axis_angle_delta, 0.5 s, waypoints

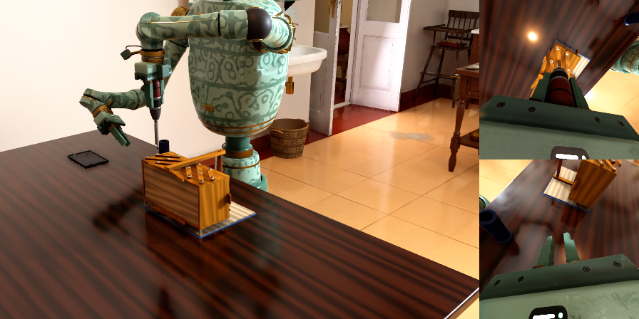R 451 -100 123, -9 81 -58, 84 37 39, 20. L 522 191 340, -1 0 -100, -97 -26 1, 35. Base. Camera 1432 1478 757, -65 -67 -36, -72 70 1

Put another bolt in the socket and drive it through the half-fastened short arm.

right position: 0.9 -10.6 -3.0; rotation: -0.65 -0.55 0.52 32.2; gripper: 1.4
left position: 1.7 2.6 -0.6; rotation: 0.85 -0.52 -0.05 0.8; gripper: 2.5
base: 0.0 -0.1 0.0
